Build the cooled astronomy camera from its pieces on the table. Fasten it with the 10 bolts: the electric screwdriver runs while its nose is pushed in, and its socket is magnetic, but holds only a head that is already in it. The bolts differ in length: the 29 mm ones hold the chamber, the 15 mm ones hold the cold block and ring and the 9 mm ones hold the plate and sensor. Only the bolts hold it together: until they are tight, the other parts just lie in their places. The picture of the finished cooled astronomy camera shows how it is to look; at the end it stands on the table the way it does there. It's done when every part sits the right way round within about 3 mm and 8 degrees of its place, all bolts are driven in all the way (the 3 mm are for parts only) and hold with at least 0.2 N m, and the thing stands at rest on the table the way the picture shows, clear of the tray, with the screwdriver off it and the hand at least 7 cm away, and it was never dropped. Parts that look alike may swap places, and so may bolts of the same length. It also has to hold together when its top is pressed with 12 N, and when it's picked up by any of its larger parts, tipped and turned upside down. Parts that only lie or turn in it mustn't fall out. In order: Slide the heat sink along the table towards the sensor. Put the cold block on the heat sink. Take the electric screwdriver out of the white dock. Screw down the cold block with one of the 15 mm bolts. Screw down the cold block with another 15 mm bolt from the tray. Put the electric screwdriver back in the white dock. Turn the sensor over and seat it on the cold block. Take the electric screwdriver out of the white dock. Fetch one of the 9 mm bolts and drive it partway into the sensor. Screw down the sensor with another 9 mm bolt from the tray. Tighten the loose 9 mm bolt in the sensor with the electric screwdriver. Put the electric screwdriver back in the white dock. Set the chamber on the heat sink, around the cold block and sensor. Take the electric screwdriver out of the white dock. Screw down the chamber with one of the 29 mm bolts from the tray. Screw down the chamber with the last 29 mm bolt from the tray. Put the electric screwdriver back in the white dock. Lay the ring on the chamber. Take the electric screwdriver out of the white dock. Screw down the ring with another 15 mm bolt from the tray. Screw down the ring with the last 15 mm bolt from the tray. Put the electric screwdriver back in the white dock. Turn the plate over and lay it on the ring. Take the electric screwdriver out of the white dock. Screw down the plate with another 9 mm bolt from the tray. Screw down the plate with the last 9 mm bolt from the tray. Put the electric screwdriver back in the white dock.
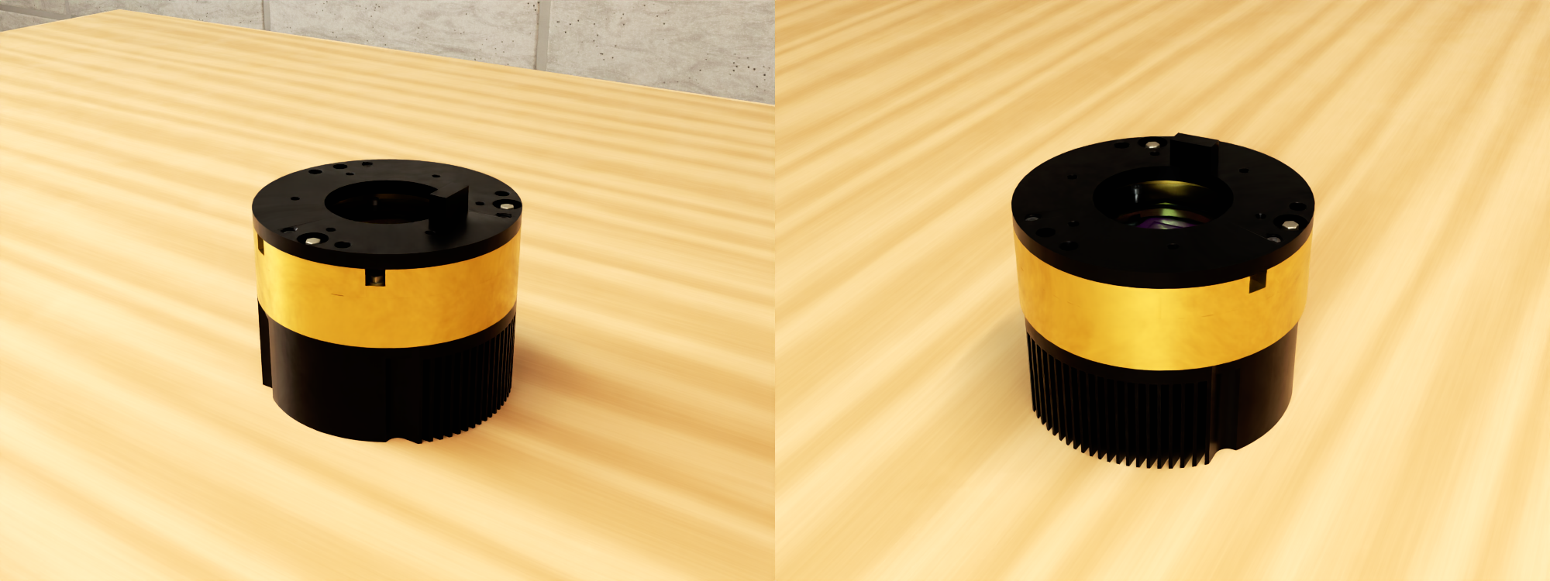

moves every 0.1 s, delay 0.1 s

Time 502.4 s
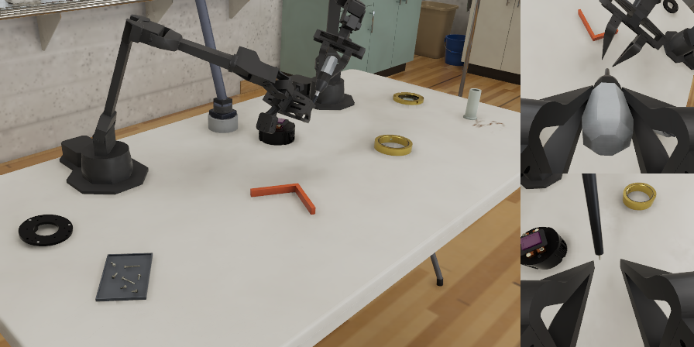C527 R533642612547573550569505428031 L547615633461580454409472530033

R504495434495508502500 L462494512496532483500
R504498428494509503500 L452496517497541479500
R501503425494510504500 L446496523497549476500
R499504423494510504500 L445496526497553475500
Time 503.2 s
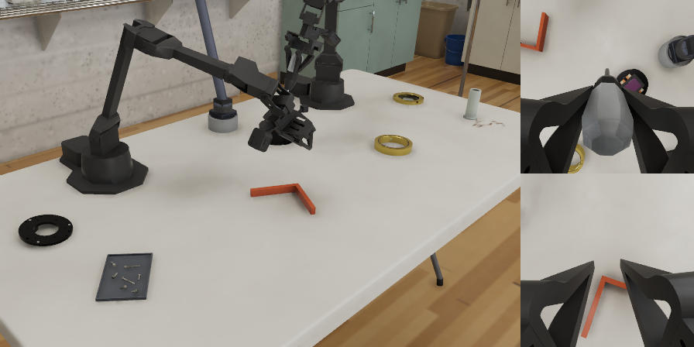C527 R532645571546582533555502417031 L522618645473595484463505593033

R483503428495511506500 L466493530500546481500
R478504429495511506500 L474496526500537485500
R473504429495511506500 L483502519499526489500
R470504429495511506500 L490504513499516493500
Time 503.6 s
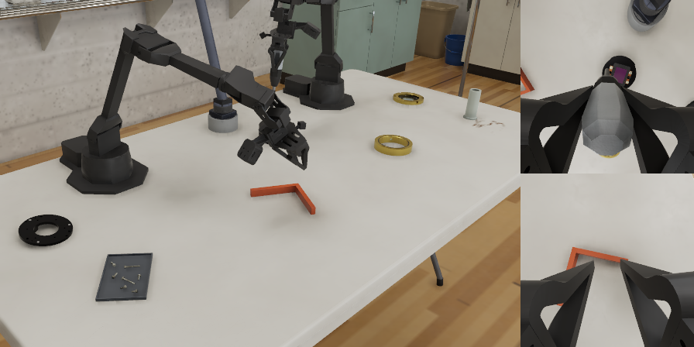C527 R526649549543587524546502411031 L511619655490599496517506598033

R468504429496511506500 L496497509497509497500
R466503429496511506500 L500490507496504500500
R462501429496512507500 L501485504495502502500
R458500429496512507500
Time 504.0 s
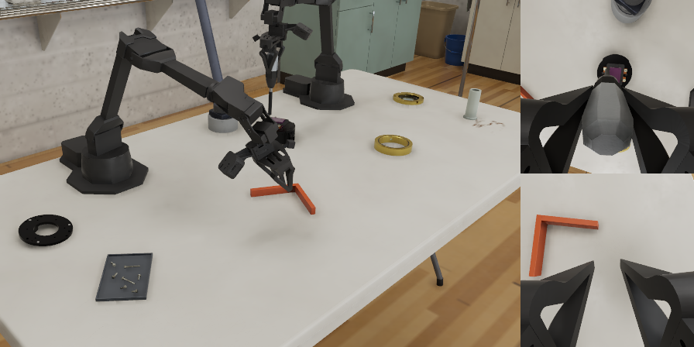C527 R517652528538591515535501406031 L508622658496600497531504595033

R454500432496512508500
R450501435497512507500
R449502439497512507500
R448501443497512507500
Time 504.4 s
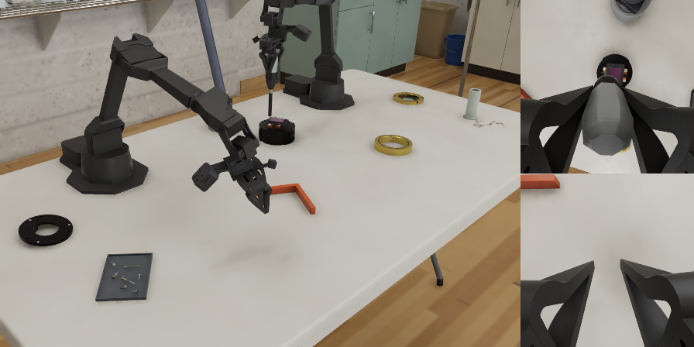C527 R503655508531595508523501403031 L508622658497600497532504595033

R445500445497512508500
R443499447498512508500
R440499450498513508500
R438501453498513508500
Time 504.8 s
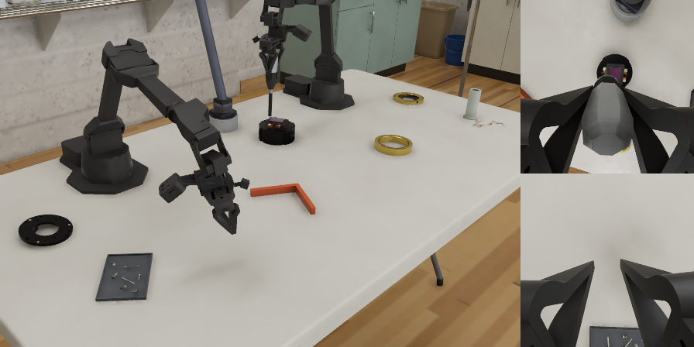C527 R486657491522597503511501401031 L508622658497600497532504595033

R435501455498513508500
R434501457499513508500
R434500459499513508500
R436499462499513508500
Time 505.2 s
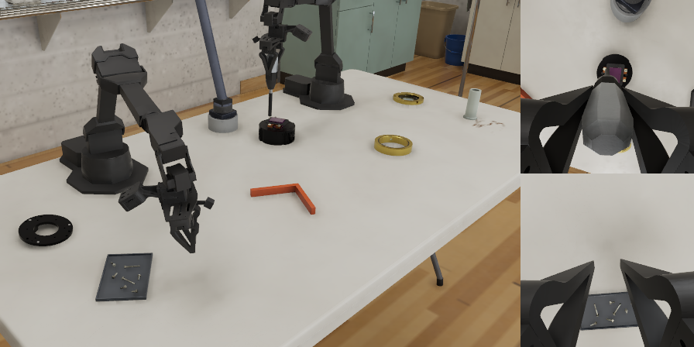C527 R467659478513599500498501400031 L508622658497600497532504595033

R440501468499512507500
R447505475499510506500
R459511483500507505500
R471516490500505503500
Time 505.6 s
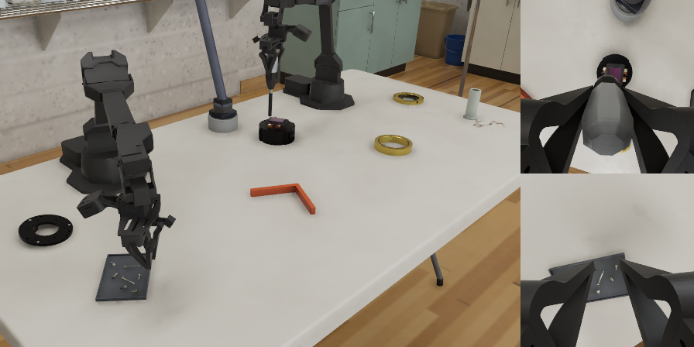C527 R448662468505600500485501401031 L508622658497600497532504595033

R484515494
R492513496499502501500
hold
hold
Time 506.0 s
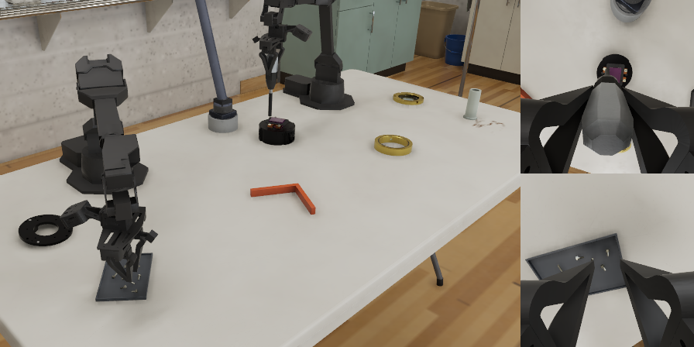C527 R441667466502600501481501402031 L508622658497600497532504595033

hold
hold
hold
hold
hold
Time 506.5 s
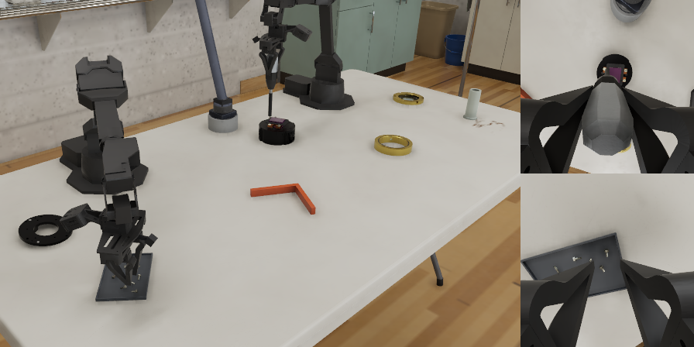C527 R441668466501600501481501402031 L508622658497600497532504595033

hold
hold
hold
hold
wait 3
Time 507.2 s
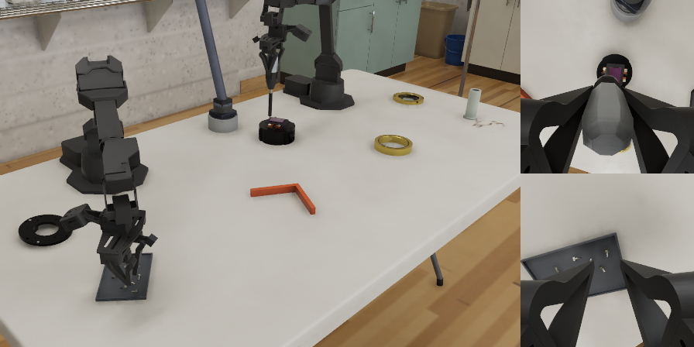C527 R441668466501600501481501402031 L508622658497600497532504595033

hold
hold
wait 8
L502480503
L503481503
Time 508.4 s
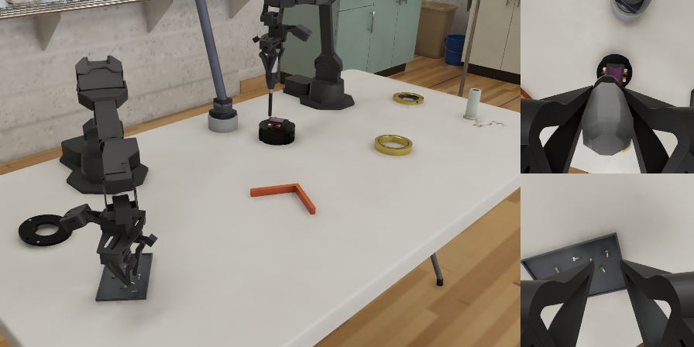C527 R441669466501600501481501402031 L508622658497600497532504595033

L503482503
L503482503
L504481503
L504481503
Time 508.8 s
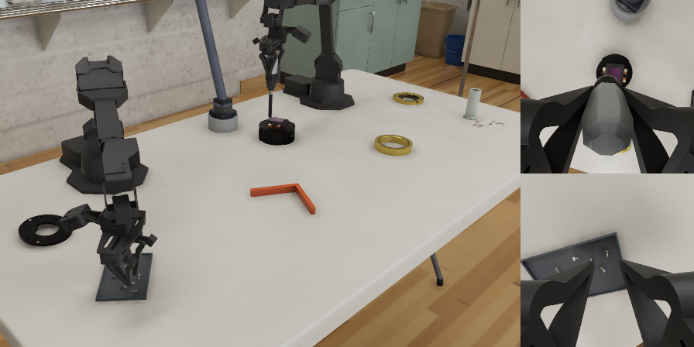C527 R441669466501600501481501402031 L508624658497600498532503595033

hold
hold
hold
L503478502
hold
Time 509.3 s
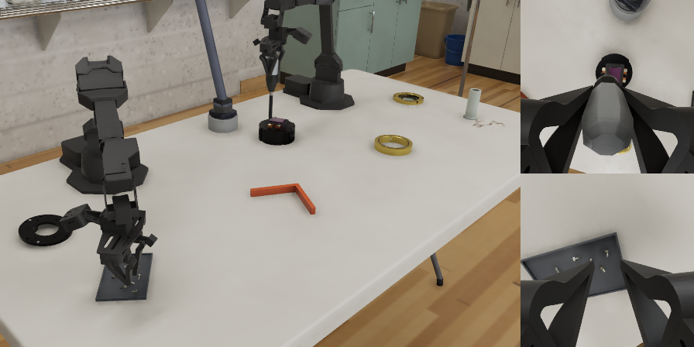C527 R441669466501600501481501402031 L509625658497600498532503595033

hold
hold
hold
hold
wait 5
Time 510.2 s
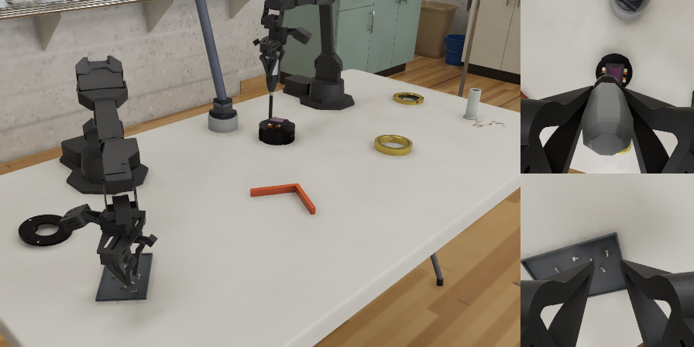C527 R441669466501600501481501402031 L509624658497600498532503595033

hold
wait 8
L503478502
L503479502
L503480502
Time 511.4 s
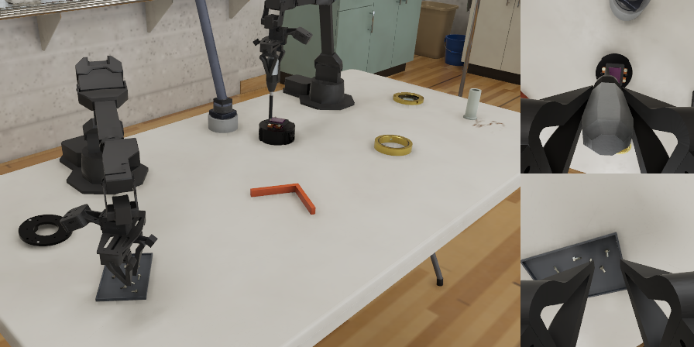C527 R441669466501600501481501402031 L509624658497600498532503595033

hold
hold
hold
hold
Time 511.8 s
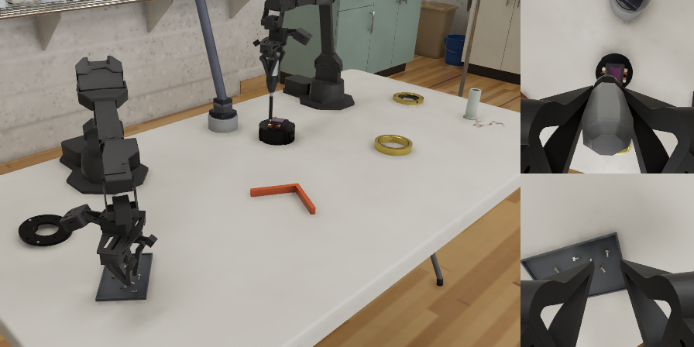C527 R441669466501600501481501402031 L509625658497600498532503595033

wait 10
L503479502
hold
hold
L503479502
hold
hold
hold
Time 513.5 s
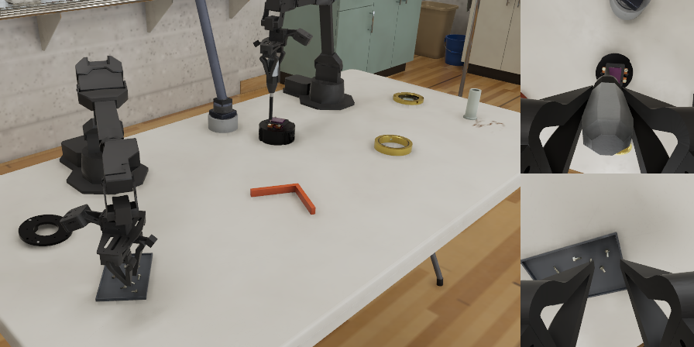C527 R440669466501600501481501402031 L509626658497600497532503595033

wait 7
L502478502
hold
hold
hold
L502480501
L502481501
L502482501
hold
hold
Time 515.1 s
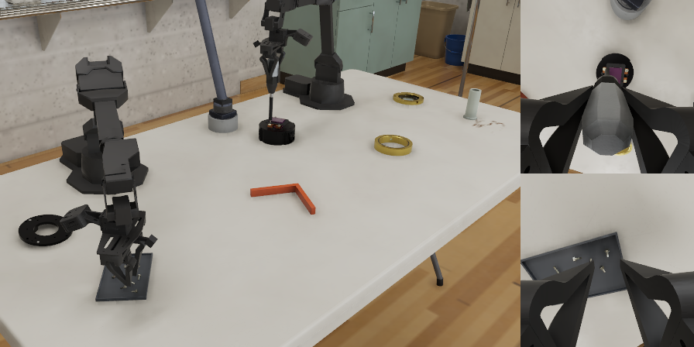C527 R440669466501600501481501402031 L509626658496600497532504595033

hold
L502481502
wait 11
L501480501
L500479501
L500477501
L499476501
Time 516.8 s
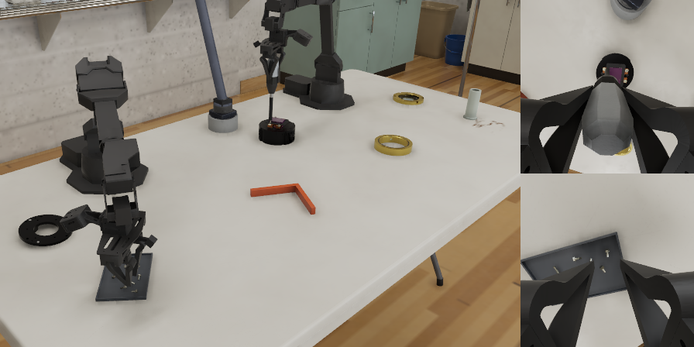C527 R440669466501600501481501402031 L509626658496600497532504595033

L499476501
hold
hold
hold
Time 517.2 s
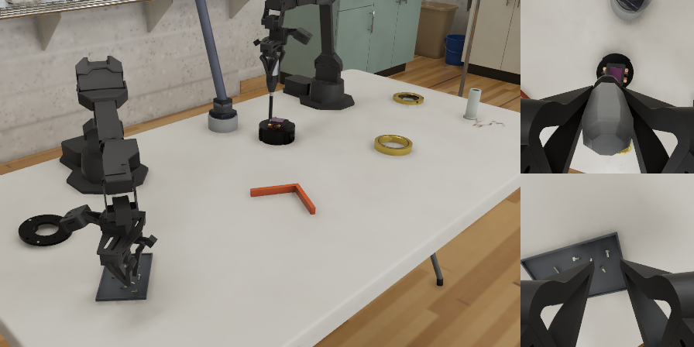C527 R440669466501600501481501402031 L509625658496600497532504595033

hold
hold
hold
hold
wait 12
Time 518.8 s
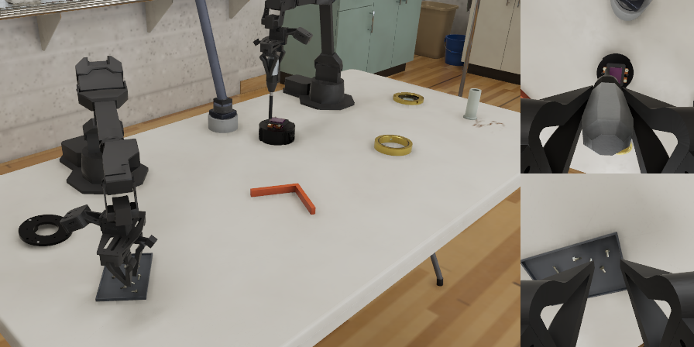C527 R440669466501600501481501402031 L509625658496600497532504595033

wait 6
L500481502
hold
hold
hold
hold
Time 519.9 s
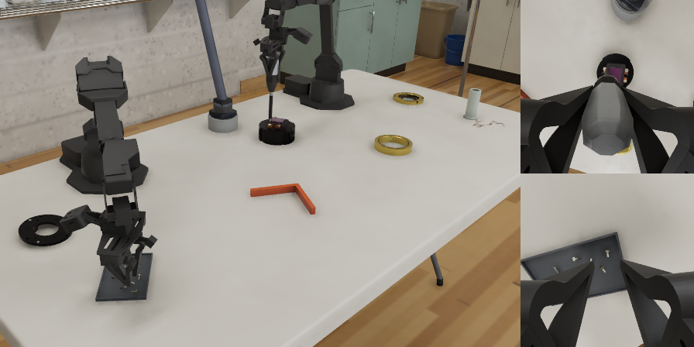C527 R440669466501600501481501402031 L509624658496600496532505595033

L502482502
L503483503
L504483503
hold
L503481502
hold
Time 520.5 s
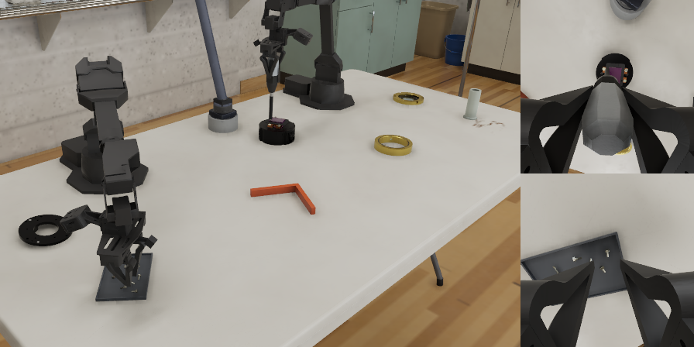C527 R440669466501600501481501402031 L509625658496600497532504595033

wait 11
L501481502
hold
L500482503
L500483503
hold
L500482503
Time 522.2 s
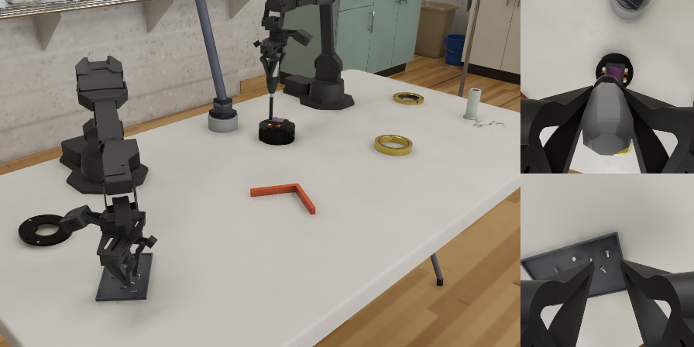C527 R440669466501600501481501402031 L509626658496600497532504595033

L500482503
hold
hold
hold
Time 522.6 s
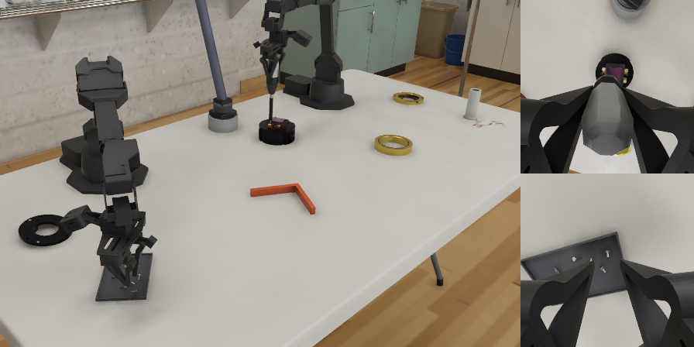C527 R440669466501600501481501402031 L509626658496600497532504595033

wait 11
L500482503
L500483503
L500485503
L500485502
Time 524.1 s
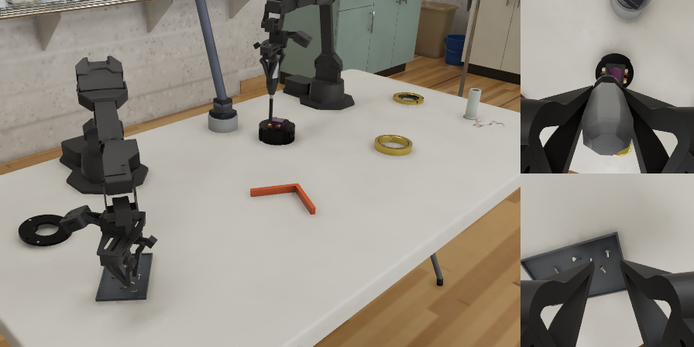C527 R440669466501600501481501402031 L509627658496600497532504595033

L500486503
L500487502
L499488502
L499489502
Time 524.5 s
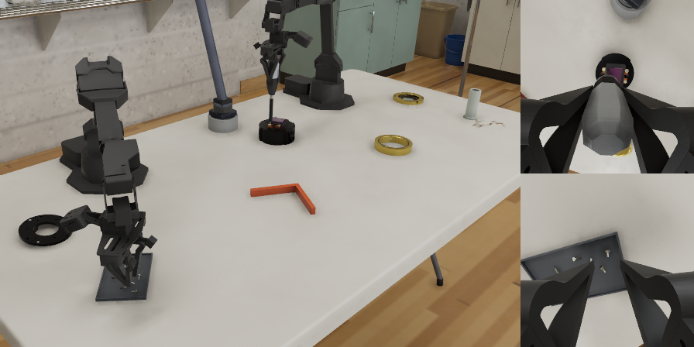C527 R440669466501600501481501402031 L509627658496600496532505595033

hold
L499489502
hold
L499490502
hold
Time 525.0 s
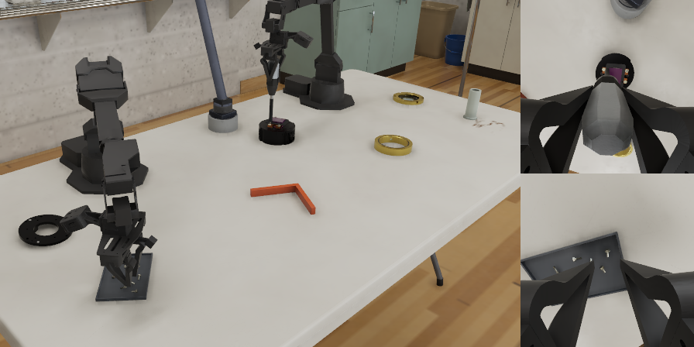C527 R440669466501600501481501402031 L509627658496600496532505595033

hold
L499490501
hold
hold
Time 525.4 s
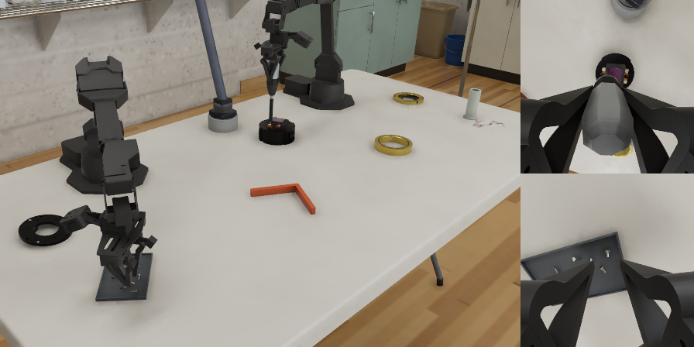C527 R440669466501600501481501402031 L509628658496600495532506595033

L499491501
hold
hold
hold
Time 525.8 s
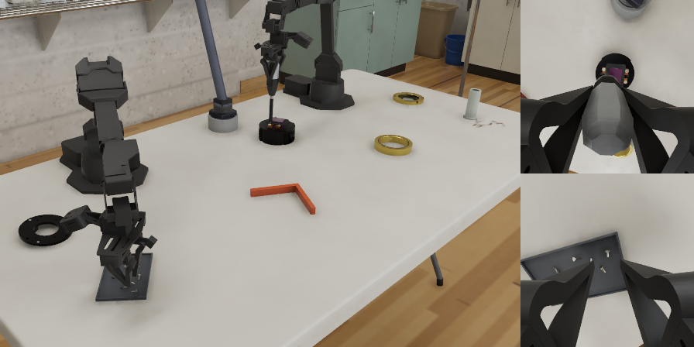C527 R440669466501600501481501402031 L509628658496600495532506595033

hold
hold
hold
hold
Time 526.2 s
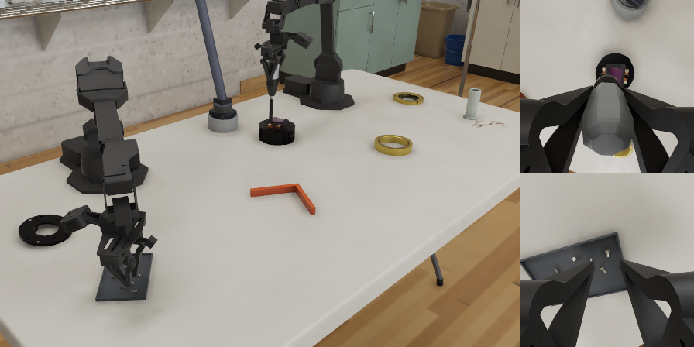C527 R440670466501600501481501402031 L509628658496600495532506595033

hold
hold
hold
hold
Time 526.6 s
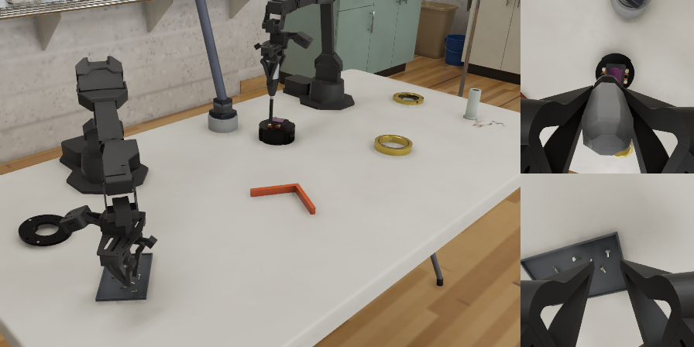C527 R440670466501600501481501402031 L509628658496600495532506595033

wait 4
L499489501
L499486500
L499482500498500502500
L499475499
L499469499498500503500
L504459497496498505500
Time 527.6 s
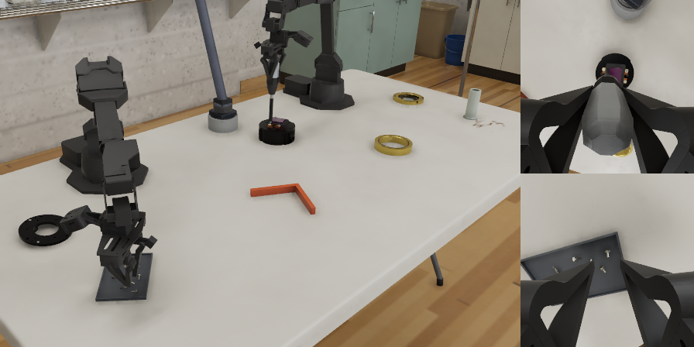C527 R440670466501600501481501402031 L509626659496600495532506595033

L510454493494497508500
L520459483492493513500
L528467475490489518500
L536471468487485522500
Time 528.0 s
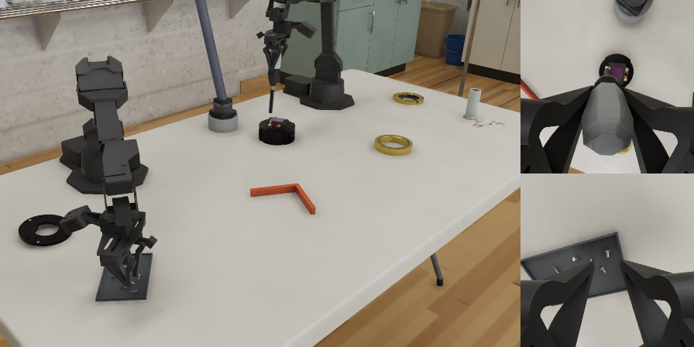C527 R440670466501600501481501402031 L511619657491599495529508595033

L542472467485483523500
L548473467484481523500
L552474468483479522500
L554473470483479520500
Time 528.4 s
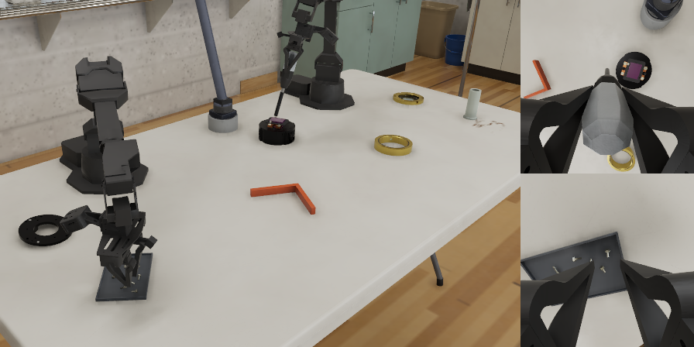C527 R440670466501600501481501402031 L522618646472595483510520597033

L553472474483479518500
L549471479484481515500
L543470484485483512500
L533470489487487509500
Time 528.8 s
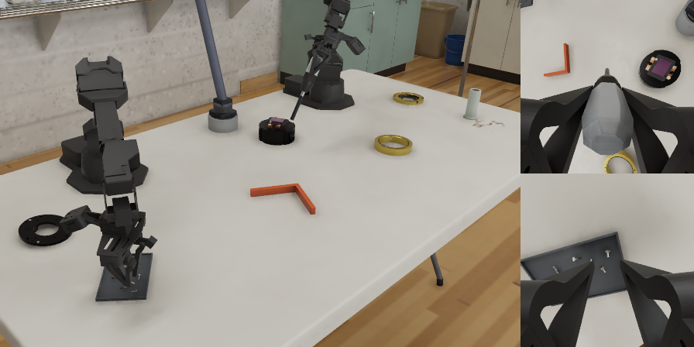C527 R440670466501600501481501402031 L538617636462585465484531594033

L523471494489491506500
L512473499491495504500
hold
hold
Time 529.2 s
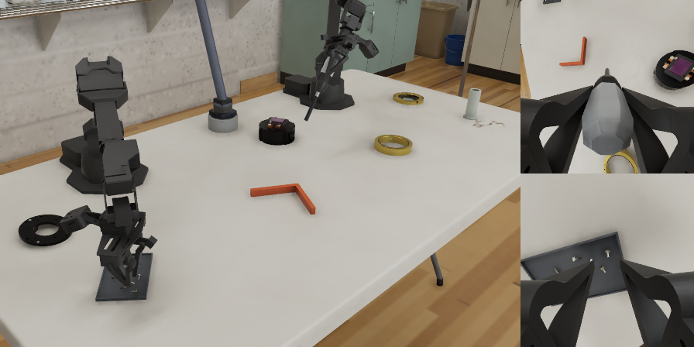C527 R440670466501600501481501402031 L547616632461580455471535589033

L500474504
hold
hold
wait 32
R500493497498500499480
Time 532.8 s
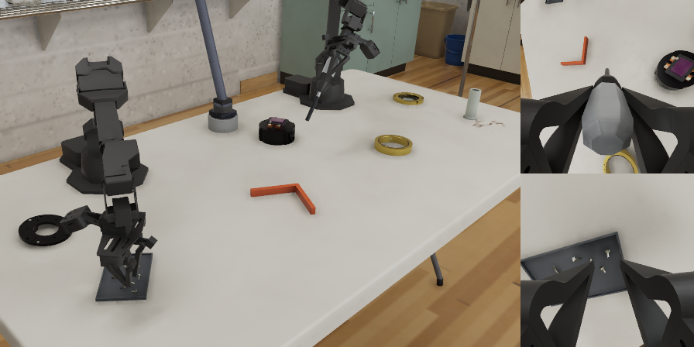C527 R440670466501600501481502402031 L548616632460580455470535589033

R501499498
R503506500498499499500
R503510500
R503510500498498500500
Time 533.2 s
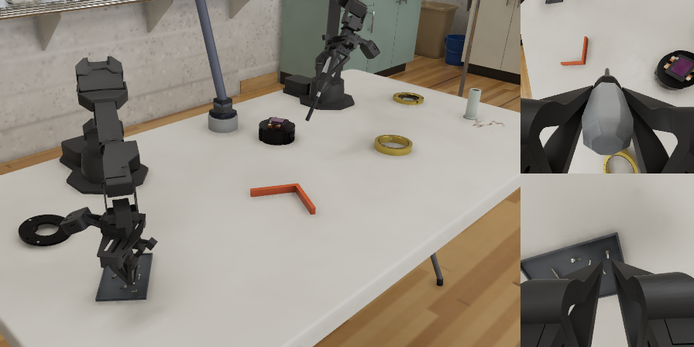C527 R440671466501600501481501402011 L548616632460580455470535589033

R503507500
hold
hold
hold
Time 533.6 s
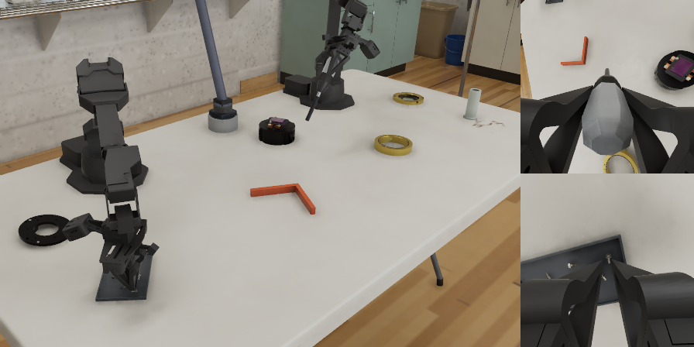C527 R441674466501600500482500402011 L548616632460580455470535589033

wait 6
R501497497
R500498495
R500499494
R500498493
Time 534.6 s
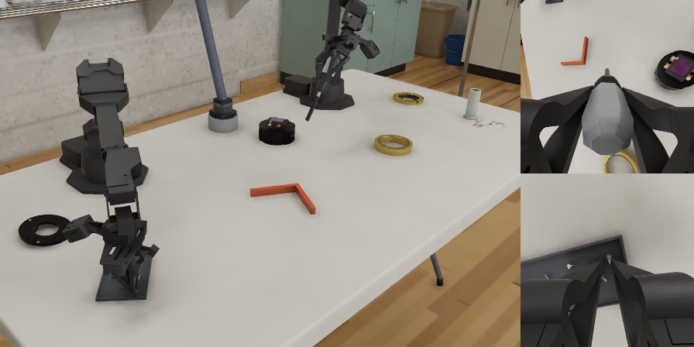C527 R441675466501600501482501402011 L548616632460580455470535589033

R500496493498500499500
hold
hold
hold
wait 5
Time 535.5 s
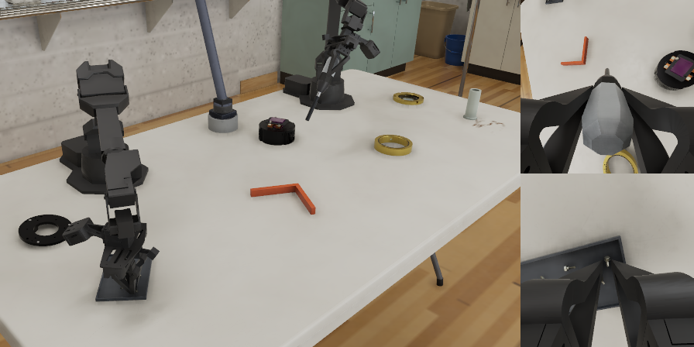C527 R441676466501600501482501402010 L548616632460580455470535589033

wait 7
R501489494497500499500
R502484493
R502483493496500498500
hold
hold
hold
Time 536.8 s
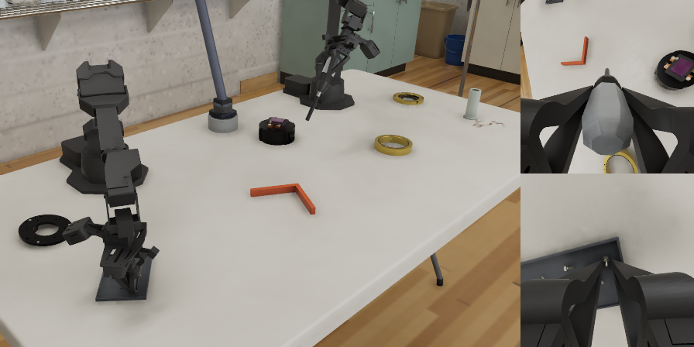C527 R441675465501600501482501402011 L548616632460580455470535589033

R501485495497500499490
hold
hold
hold
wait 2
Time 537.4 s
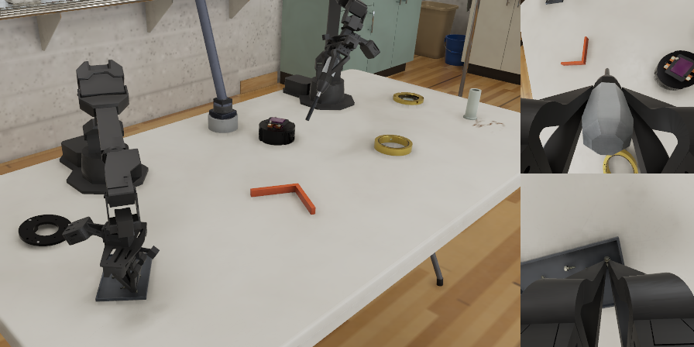C527 R441675465501600501482501402002 L548615632460580455470535589033

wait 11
R501486495
hold
hold
hold
R503477494496500498500
R506463492494500497500
R511452494494499497500
R517445497493497496500
R530447504493495494500
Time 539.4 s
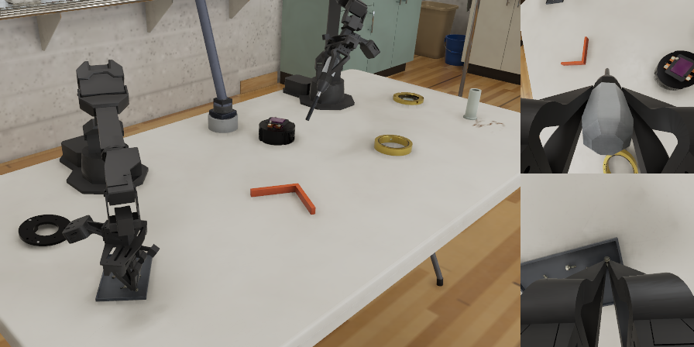C527 R442673465502600501482501402002 L548615632460580455470536589033

R543455512494492493500
R555463519495490491500
R562468525495488490500
R566471528495487489500
